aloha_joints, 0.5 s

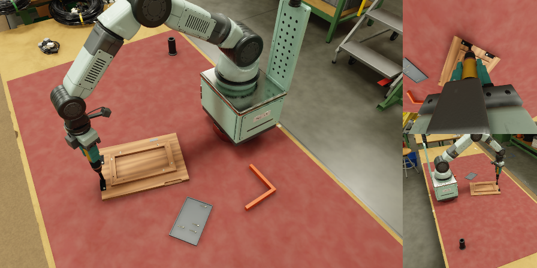R joints 2 49 5 84 -4 46 -17, 566 -19 936, 2 1 -100, 36 -93 0, 32. Camera 552 655 1690, -33 -57 -76, -86 51 -1
[0.037, 0.852, 0.086, 1.473, -0.078, 0.802, -0.298, 0.34]

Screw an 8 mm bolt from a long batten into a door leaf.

[0.036, 0.864, 0.084, 1.463, -0.079, 0.808, -0.297, 0.00]
